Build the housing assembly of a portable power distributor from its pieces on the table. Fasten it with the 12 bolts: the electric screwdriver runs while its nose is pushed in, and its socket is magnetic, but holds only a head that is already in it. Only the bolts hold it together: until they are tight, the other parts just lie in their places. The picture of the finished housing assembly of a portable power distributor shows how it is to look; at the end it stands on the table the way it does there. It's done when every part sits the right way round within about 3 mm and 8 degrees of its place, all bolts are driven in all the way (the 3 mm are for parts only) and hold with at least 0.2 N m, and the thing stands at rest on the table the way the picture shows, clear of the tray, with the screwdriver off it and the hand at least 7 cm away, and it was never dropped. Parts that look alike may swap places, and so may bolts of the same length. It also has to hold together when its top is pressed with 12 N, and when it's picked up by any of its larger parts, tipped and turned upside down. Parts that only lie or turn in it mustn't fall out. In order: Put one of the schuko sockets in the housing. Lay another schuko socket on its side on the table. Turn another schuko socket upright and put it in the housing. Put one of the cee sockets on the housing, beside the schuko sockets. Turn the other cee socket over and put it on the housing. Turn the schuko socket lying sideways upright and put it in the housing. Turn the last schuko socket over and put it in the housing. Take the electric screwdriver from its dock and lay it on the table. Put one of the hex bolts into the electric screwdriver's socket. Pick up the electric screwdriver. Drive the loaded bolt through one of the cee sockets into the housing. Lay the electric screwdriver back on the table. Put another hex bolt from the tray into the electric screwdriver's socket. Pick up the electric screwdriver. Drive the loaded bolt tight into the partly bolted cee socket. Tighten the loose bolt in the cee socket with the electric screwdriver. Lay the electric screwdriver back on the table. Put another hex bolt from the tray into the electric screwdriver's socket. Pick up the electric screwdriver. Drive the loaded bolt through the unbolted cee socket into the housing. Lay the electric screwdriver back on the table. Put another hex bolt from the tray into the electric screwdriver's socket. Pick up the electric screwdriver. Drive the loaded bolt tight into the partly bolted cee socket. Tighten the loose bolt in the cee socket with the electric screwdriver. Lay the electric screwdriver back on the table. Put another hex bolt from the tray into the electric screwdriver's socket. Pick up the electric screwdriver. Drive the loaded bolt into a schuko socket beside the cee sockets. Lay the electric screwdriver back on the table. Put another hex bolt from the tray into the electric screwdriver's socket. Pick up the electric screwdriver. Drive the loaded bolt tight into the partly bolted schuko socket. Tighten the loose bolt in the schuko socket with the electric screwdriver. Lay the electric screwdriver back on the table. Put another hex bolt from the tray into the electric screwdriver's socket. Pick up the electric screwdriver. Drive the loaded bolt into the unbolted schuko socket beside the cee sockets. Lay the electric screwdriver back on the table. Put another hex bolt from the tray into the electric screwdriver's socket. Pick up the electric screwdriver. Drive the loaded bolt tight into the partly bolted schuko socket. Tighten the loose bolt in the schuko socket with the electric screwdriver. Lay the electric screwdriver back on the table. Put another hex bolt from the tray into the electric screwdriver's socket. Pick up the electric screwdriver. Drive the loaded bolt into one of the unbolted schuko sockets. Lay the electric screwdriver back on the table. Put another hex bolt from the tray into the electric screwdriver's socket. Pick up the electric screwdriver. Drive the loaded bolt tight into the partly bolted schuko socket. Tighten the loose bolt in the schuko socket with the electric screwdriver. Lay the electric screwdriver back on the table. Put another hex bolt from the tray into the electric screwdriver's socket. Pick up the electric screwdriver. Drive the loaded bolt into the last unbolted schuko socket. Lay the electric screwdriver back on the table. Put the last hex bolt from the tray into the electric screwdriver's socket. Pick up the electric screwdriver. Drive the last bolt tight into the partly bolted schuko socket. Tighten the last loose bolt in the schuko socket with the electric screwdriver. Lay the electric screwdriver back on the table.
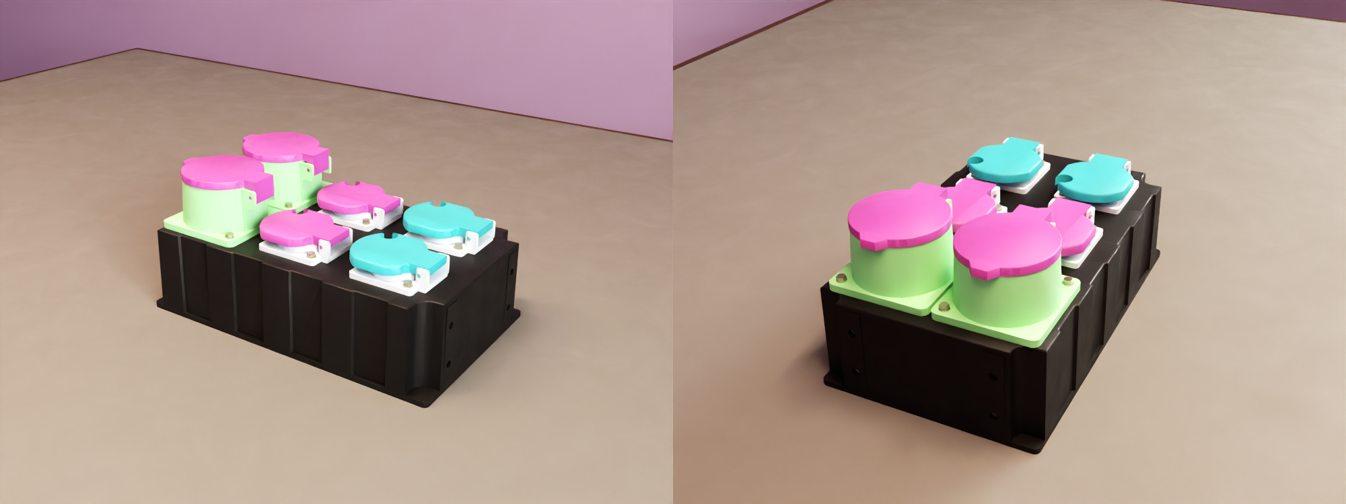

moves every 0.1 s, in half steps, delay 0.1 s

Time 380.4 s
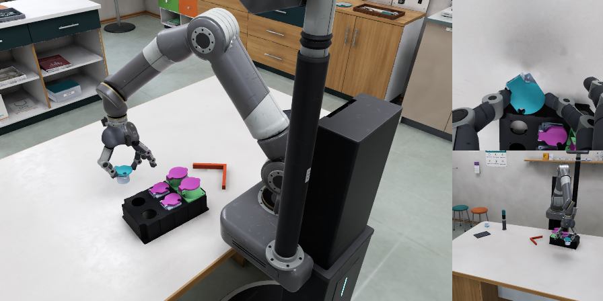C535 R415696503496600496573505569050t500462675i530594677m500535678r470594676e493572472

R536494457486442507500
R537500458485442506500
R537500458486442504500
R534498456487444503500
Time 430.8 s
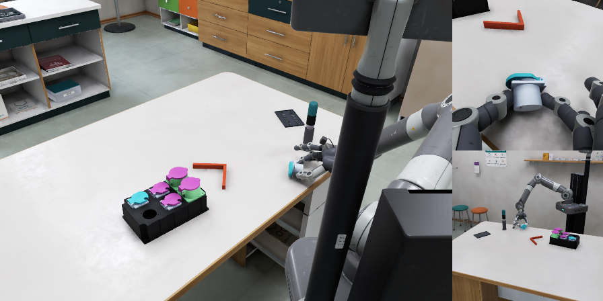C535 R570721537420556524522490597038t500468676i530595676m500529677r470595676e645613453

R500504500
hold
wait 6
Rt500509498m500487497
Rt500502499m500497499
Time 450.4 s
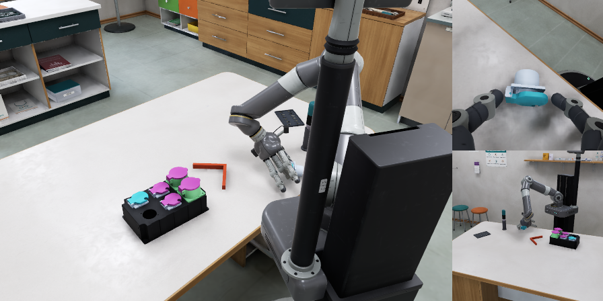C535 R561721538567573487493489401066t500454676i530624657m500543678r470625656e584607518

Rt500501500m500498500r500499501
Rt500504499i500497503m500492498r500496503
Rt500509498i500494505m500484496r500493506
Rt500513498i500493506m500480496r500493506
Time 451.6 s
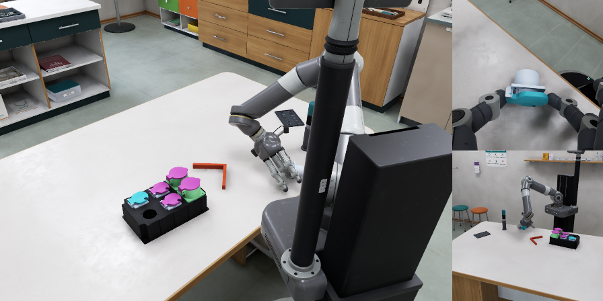C535 R561721538567573487493489401059t500457675i530603673m500539678r470603673e584607518

Rr500496502
Ri500496502r500497501
Ri500497501r500497501
hold
Rr500498501
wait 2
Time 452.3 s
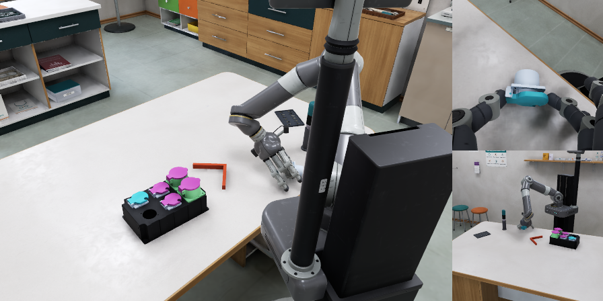C535 R561721538567573487493489401059t500457675i530595676m500539678r470595676e584607518

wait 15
Rt500514498
hold
R500496500500502500500
R497488500500504503500
R486480504502508507500
R477474509504516511500
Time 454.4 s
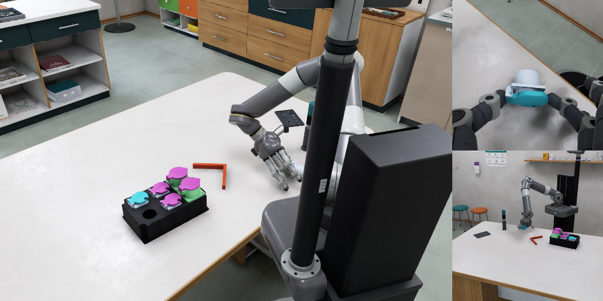C535 R560720538566573486491489401059t500457676i530595676m500539678r470595676e584607517

R463472513504528517500
R446474518506538524500
R434480520511546527500e539520504
R430484522514550530500
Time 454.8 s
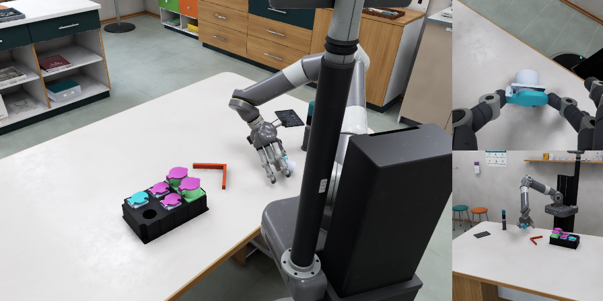C535 R552715540553582478473491404059t500457676i530595676m500539678r470595676e588606516

R428488523517552530500
R428488523520552529500e548528501
R425486524522552529500
R427484525525552526500
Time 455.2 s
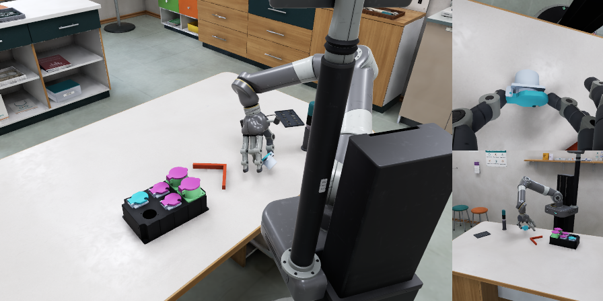C535 R535712545525593474440493420059t500457676i530595676m500539678r470595676e597611517

R425486521528552523500e531518497
R425490518530552520500
R423490517533552517500e508508499
R422492513532552514500
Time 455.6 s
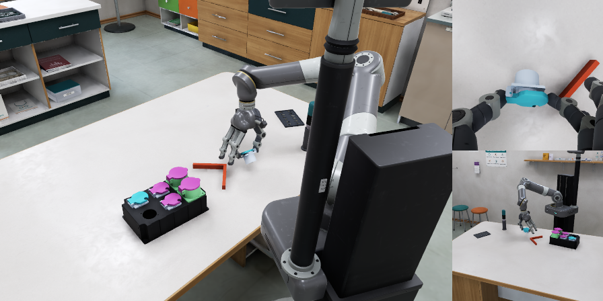C535 R518709550501599489415495448059t500457676i530595676m500539678r470595676e603614517

R420496514535550511500
R421498517536550507500e447486510
R419498519536552504500
R419500519536552501500
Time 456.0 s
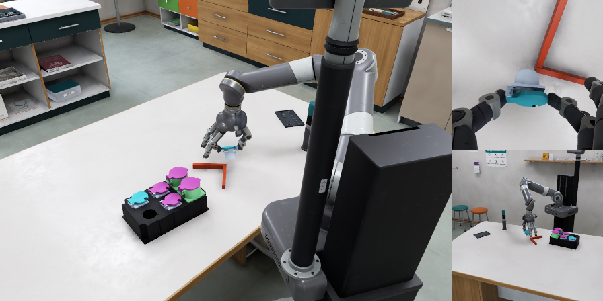C535 R501708555495599516401498485059t500457676i530595676m500539678r470595676e596613518

R421500517535548495500e383494512
R425502515535546493500
R427508515532546490500
R427510515527542489500e353516489
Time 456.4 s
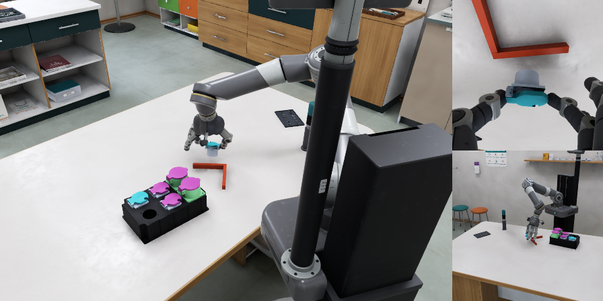C535 R485708559509592539403500522059t500457676i530595676m500539678r470595677e571611520

R429516513526540488500
R436520514524536486500
R442518514523532488500
R458516512516524490500
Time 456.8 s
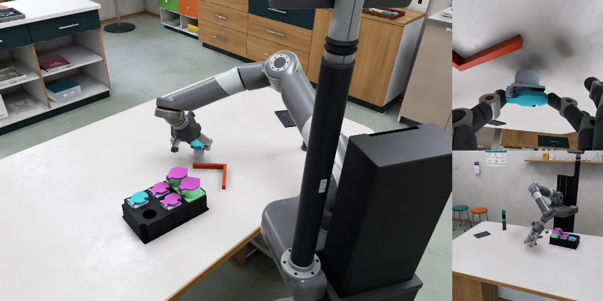C535 R469712563533580550416501554059t500457676i530595676m500539678r470595677e533619514

R475512508511514493500
R490506502
R496502499503500500500
R500500500
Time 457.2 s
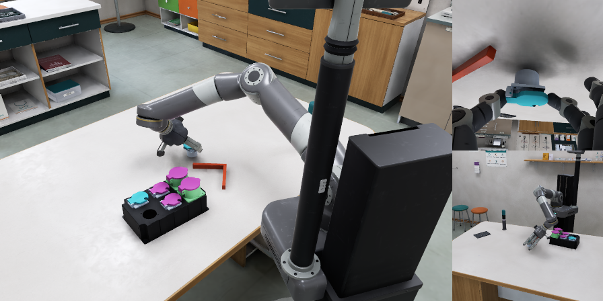C535 R464714565541576551422501562059t500457676i530595676m500539678r470595677e525623512

hold
hold
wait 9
R500502500
R501506498499502502500
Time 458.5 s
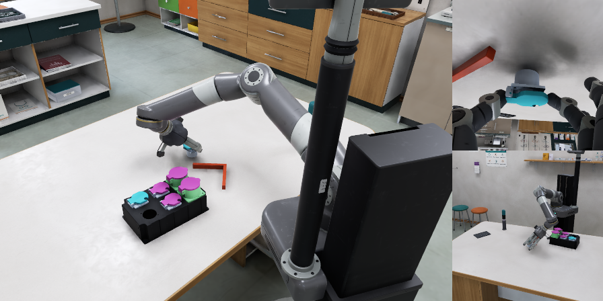C535 R464714565541575551422500562059t500457676i530595676m500539678r470595677e525623512

R503510500497502503500
R503510500e509510511
R503510500499500502500
R501508498
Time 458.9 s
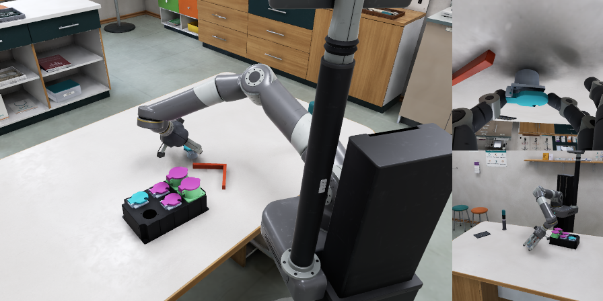C535 R465716565540577550422500563059t500457676i530595676m500539678r470595677e526625513

hold
R500500500
R500500500
hold
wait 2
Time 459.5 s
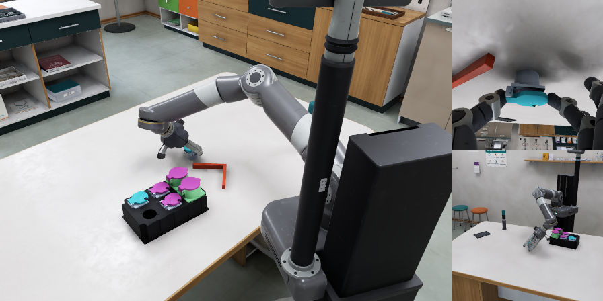C535 R465717565540577550422500563060t500457676i530595676m500540678r470595677e526625513

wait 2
Rt500511498m500483496
Rt500504499m500493499
Rt500499500m500501500
Rt500498500m500502500
Rt500497500m500503500
Rt500496500m500503500
Rt500491500i500513493m500509500r500514493
Rt500493500i500520489m500508500r500519489
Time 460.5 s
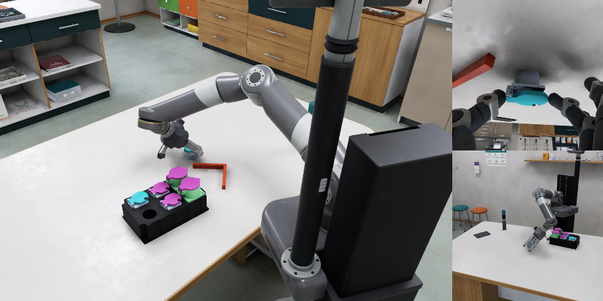C535 R465717565540577550422500563070t500452676i530597675m500545678r470598675e526625513

Ri500520488r500522486
Ri500517488r500515490
Ri500511491r500511491
R495488493i500507494r500506495
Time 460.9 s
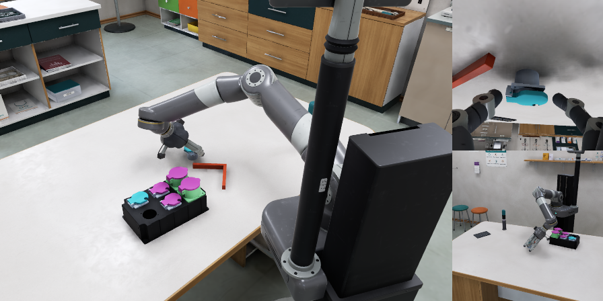C535 R465717565540577550422500563080t500448676i530621660m500550678r470620661e526625513

R489474485i500504497r500505496
R487466481
R489468483r500503497
R492480491
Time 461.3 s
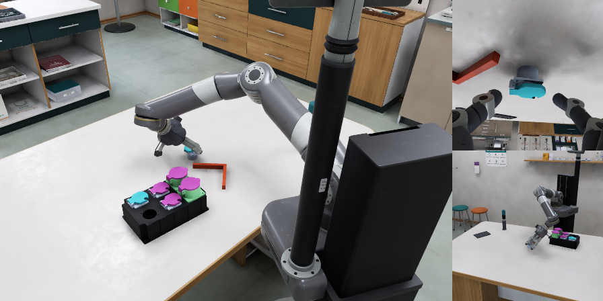C535 R462712561540577550422500563080t500448676i530625657m500550678r470623659e525622512

Rr500503497
hold
hold
hold
hold
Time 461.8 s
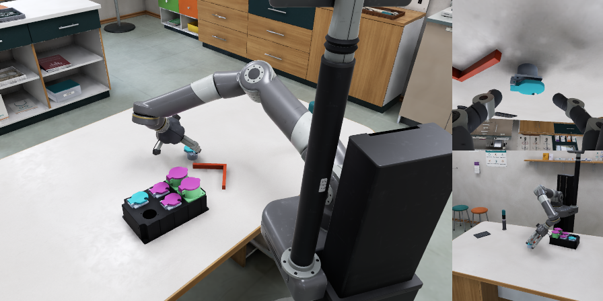C535 R462710561540577550422500563080t500448676i530625657m500550678r470622659e524620511

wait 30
Rt500502500m500498500r500503497
R502494501499502502500t500503500m500495500r500502498
R502490501496506505500t500508500i500497503m500488499r500499501
R503486505490514512500t500514499i500493506m500480498r500496504
R505484509483524517500t500499500i500501499m500503500r500504496
R507484514481540523500i500503497m500509501e521520518
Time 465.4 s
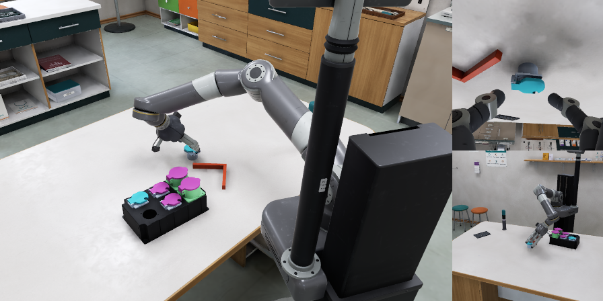C535 R462708561539582542427499569056t500456675i530621661m500536677r470619662e527620512

R507488514480552527500
R508492515483560527500r500502498
R505492512487566525500
R504496511492570522500
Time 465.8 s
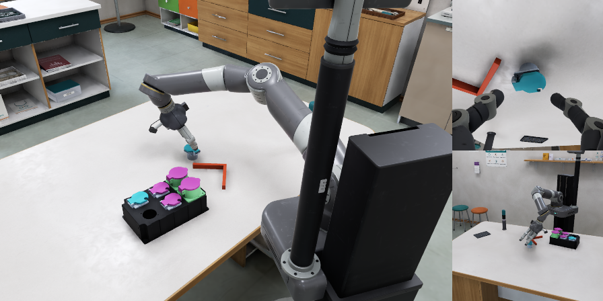C535 R463706563533593515461499592074t500450676i530625657m500548678r470624657e530626516

R504496508496570520500e517526517
R505496507499570517500
R506496508501572517500
R505498507503572515500
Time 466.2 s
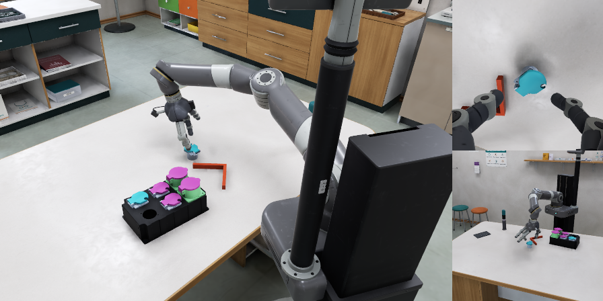C535 R464705565524597499508499600075t500450676i530625657m500548678r470624657e533630518

R505498507504572514500e546512523
R503496505507572514500
R503498503508572512500
R504498501509572511500e548514514
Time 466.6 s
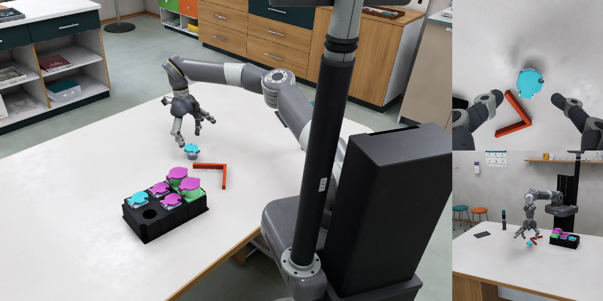C535 R464704566510599493565499576075t500450676i530625657m500548678r470624657e545632524

R503498503509572508500
R506498502509564505500
R504496501509554505500e532504511
R503500500506538505500
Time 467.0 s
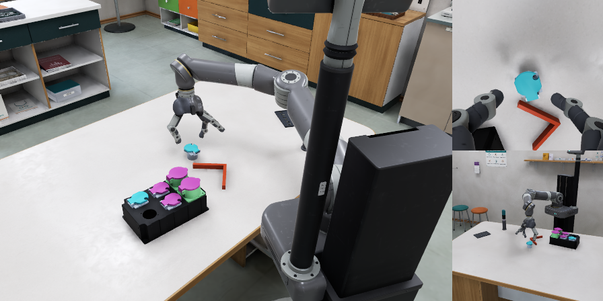C535 R465704567503600497592499538075t500450676i530625657m500548678r470624657e552633525

R502502501503524503500
R500502500500512500500
R500498500500504500500
hold
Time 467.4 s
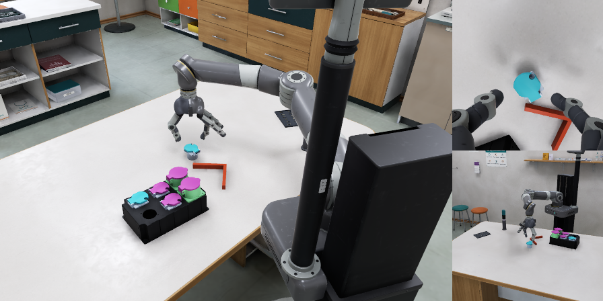C535 R465704567500600499598500518075t500450676i530625657m500548678r470624657e555634526

hold
hold
hold
hold
R500500500
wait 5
R500502500
R500510500
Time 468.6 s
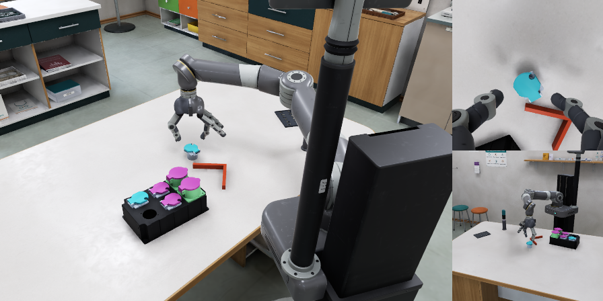C535 R465704567500600499598500518075t500450676i530625657m500548678r470624657e555634526

R502520501
R502532501
R500542503
R500540503
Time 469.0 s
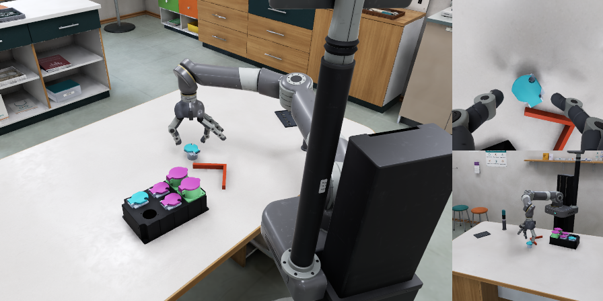C535 R465711567500600499598500518075t500450676i530625657m500548678r470624657e555637527

R499532502e502524504
R500522497
R501512498
R501506498
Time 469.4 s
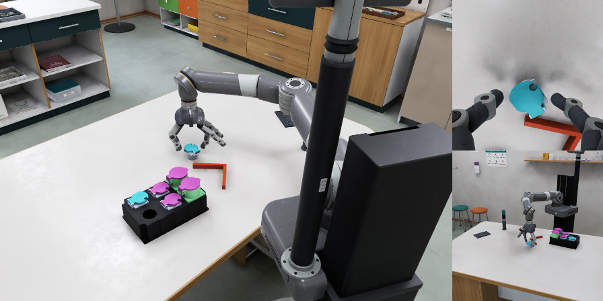C535 R465716567500600499598500518075t500450676i530625657m500548678r470624657e555641528

hold
hold
Rt500505500m500495500
Rt500512500m500488500
Rt500512500m500488500
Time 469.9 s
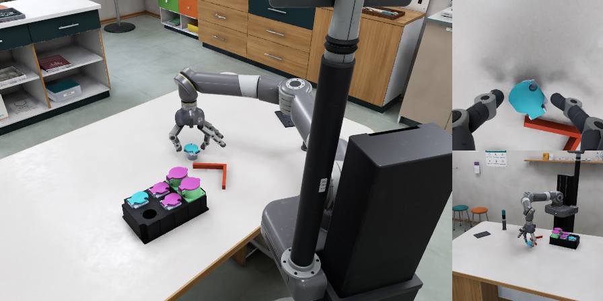C535 R465716567500600499598500518071t500452676i530625657m500546678r470624657e555641528

Rt500512500m500488500
Rt500502500m500497500
Rt500504499i500496504m500492498r500496504
Rt500509498i500493506m500484496r500493506
